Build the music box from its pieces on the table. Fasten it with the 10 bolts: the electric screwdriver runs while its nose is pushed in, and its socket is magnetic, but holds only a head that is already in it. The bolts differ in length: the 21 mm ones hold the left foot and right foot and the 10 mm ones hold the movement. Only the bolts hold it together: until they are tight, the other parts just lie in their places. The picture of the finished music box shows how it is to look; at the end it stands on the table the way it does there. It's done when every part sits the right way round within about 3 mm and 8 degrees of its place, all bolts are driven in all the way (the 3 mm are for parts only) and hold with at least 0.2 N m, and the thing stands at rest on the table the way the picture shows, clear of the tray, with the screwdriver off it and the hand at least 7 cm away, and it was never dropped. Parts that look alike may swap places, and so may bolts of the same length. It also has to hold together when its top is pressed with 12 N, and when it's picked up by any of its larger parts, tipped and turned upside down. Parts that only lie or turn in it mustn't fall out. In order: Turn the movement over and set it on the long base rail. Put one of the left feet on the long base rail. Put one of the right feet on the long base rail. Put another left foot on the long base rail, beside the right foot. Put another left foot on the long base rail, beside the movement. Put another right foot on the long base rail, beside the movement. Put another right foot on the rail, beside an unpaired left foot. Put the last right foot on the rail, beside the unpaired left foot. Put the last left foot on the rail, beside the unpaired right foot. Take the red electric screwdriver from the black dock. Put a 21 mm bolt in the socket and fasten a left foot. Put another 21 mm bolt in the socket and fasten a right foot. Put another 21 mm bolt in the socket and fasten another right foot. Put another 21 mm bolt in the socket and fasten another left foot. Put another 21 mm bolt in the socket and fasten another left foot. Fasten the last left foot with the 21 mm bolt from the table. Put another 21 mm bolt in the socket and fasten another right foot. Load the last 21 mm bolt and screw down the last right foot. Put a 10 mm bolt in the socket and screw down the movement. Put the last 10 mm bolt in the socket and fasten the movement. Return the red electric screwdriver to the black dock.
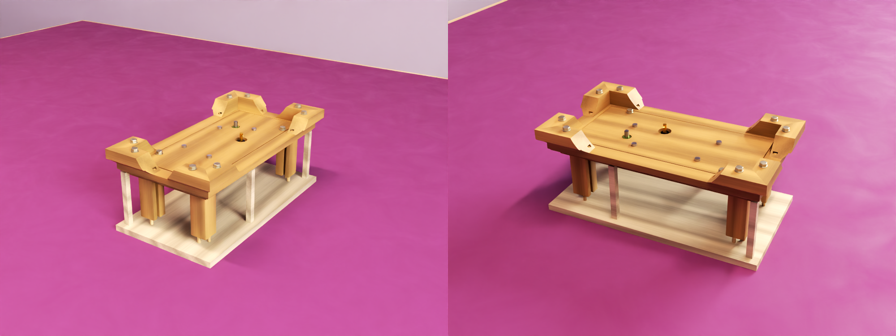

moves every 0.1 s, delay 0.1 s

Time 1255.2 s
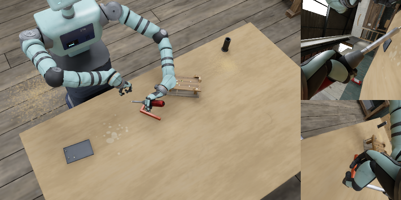C559 R469848469492596474578522558005t515527590i515552592m506536562e395767440 L503837437476562426564568536000t512465602i517461603m504466601e518811546

R511490516512513495500 L535478525502487488500
R511490516512513495500 L536478526502488488500
R511490515510512495500 L536478527502488488500
R510491514508510496500e506497505 L534478527502488488500
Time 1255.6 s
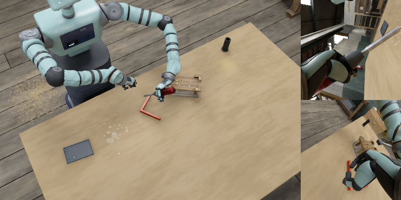C559 R475844477495600493590507543005t515527590i515552592m506537562e396767441 L521829447503566425567555551000t512465602i517461603m504466601e525799561

R506493511506506497500 L534479527502488488500
R501496506 L533481527502488488500
L533482527502489488500
L533481527502489488500
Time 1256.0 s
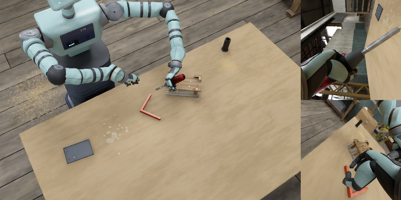C559 R478842480499600500593501537005t515527590i515552592m506537562e398766442 L538821459528565429565541564000t512465602i517461603m504466601e526787574

L533481529502488488500
L533481531502488488500
L534483532502487488500
L534484531502487488500
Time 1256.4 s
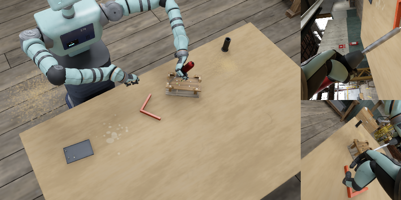C559 R478842480499600500593501537005t515527590i515552592m506537562e397766442 L554813472552559438559528576000t512465602i517461603m504466601e525776584

L534486530502487488500
L533487530502487487500
L532490530502487487500
L531493530502487487500
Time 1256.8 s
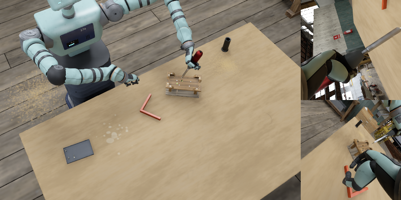C559 R478842480499600500593501537005t515527590i515552592m506537562e397766442 L571807485573548451547516587000t512465602i517461603m504466601e521769591

L527497529502486488500
L523501526502486488500
L517506519502488488500
L510512512502489490500
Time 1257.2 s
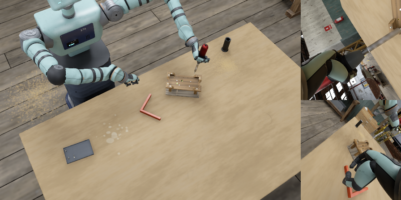C559 R478842480499600500593501537005t515527590i515552592m506537562e397766442 L583807497589534468531507595000t512465602i517461603m504466601e520767594

L504514507501492493500
L499514504
L497511502
hold
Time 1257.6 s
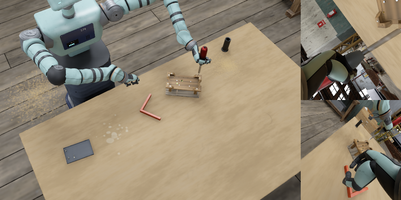C559 R478842480499600500593501537005t515527590i515552592m506537562e397766442 L586814499594527477523503597000t512465602i517461603m504466601e521772593

hold
R498498500 L498497501501500501500
Li498521487
L498498501500500501500
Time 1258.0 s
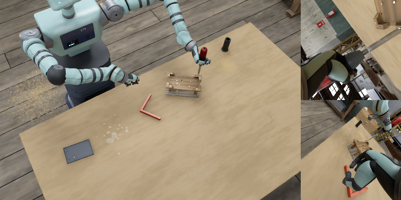C559 R478842480499600500593501537005t515527590i515552592m506537562e397766442 L586814499593527477523503597000t512465602i517461603m504466601e521773593

hold
hold
Lt507478490i498522486
hold
hold
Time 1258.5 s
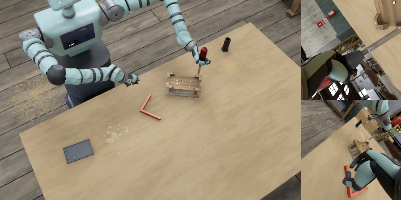C559 R478842480499600500593501537005t515527590i515552592m506537562e397766442 L586815499593527477523503597000t512465602i517460603m504466601e521773593

hold
hold
hold
hold
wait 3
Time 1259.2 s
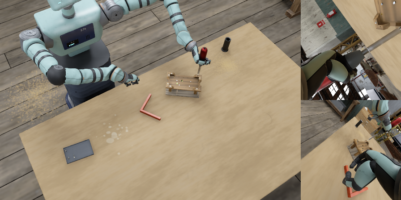C559 R478842480499600500593501537005t515527590i515552592m506537562e397766442 L586815499593527477523503597000t512465602i517460603m504466601e521773593

hold
hold
hold
hold
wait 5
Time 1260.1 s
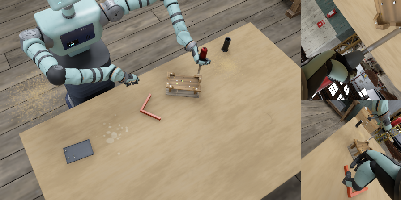C559 R478842480499600500593501537005t515527590i515552592m506537562e397766442 L586815499593527477523503597000t512465602i517460603m504466601e521773593

hold
hold
hold
hold
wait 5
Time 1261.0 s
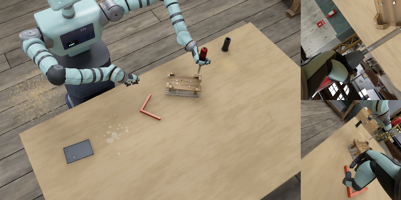C559 R478842480499600500593501537005t515527590i515552592m506537562e397766442 L586815499593527477523503597000t512465602i517460603m504466601e521773593

hold
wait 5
L498497502499500501500t507479490
L497497502497500501500e500501500
L496497502497500501500
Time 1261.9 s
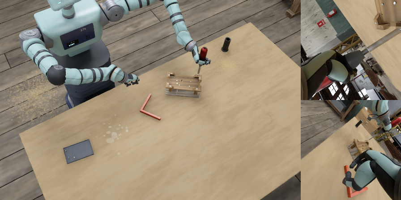C559 R478842480499600500593501537005t515527590i515552592m506537562e397766442 L586815500593528476523504597000t513465602i517460603m504466601e521773594

L497497502498500501500
L498497502
Li498522485
hold
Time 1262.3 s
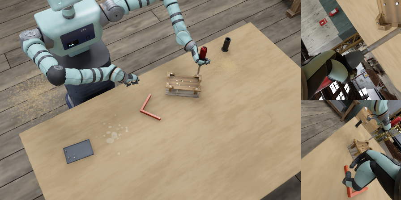C559 R478842480499600500593501537005t515527590i515552592m506537562e397766442 L585815500593528476523507597000t513465602i517460603m504466601e521773594

hold
Li498521486
hold
hold
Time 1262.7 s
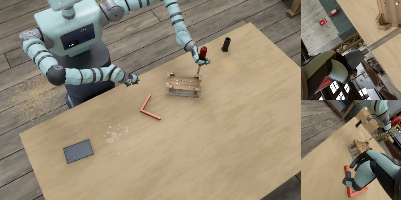C559 R478842480499600500593501537005t515527590i515552592m506537562e397766442 L585815500593528476523507597000t512465602i517461603m504466601e521773594

hold
hold
hold
hold
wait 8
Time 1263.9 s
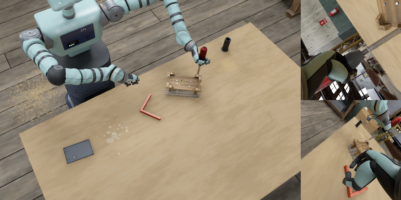C559 R478842480499600500593501537005t515527590i515552592m506537562e397766442 L585815500593528476523507597000t512465602i517461603m504466601e521773594

hold
hold
hold
hold
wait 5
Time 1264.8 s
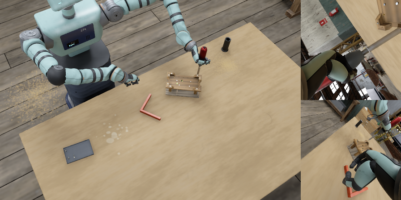C559 R478842480499600500593501537005t515527590i515552592m506537562e397766442 L585815500593528476523507597000t512465602i517461603m504466601e521773594

hold
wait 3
Lt507478490
hold
hold
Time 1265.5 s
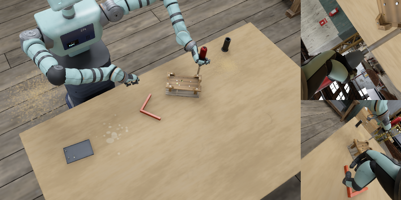C559 R478842480499600500593501537005t515527590i515552592m506537562e397766442 L585815500593528476523507597000t512465602i517461603m504466601e521773594

hold
Lt507478489
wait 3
Lt507479490
hold
hold
L499497501
L499498502
hold
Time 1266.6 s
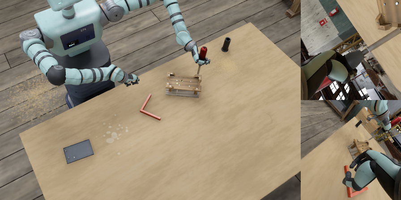C559 R478842480499600500593501537005t515527590i515552592m506537562e397766442 L586815500593528476523507597000t512465602i517461603m504466601e521773594

L498498501
L498499501
L498499501
L498499501
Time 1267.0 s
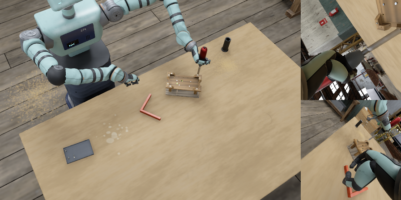C559 R478842480499600500593501537005t515527590i515552592m506537562e397766442 L586815500593528476523507597000t512465602i517461603m504466601e521773594

L498499501
L498499501
L497500501
L497501501
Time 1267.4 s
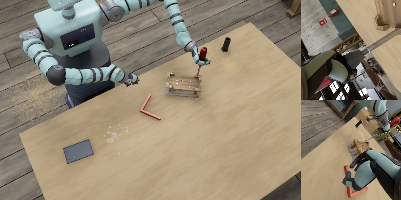C559 R478842480499600500593501537005t515527590i515552592m506537562e397766442 L586816500593527476523507597000t512465602i517461603m504466601e521774594

L498501501
L499501501
L498500501
L498499501
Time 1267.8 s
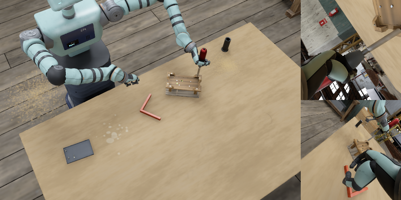C559 R478842480499600500593501537005t515527590i515552592m506537562e397766442 L586818500593528476523507597000t512465602i517461603m504466601e521776594

L498499501
L498499501
hold
L498498501
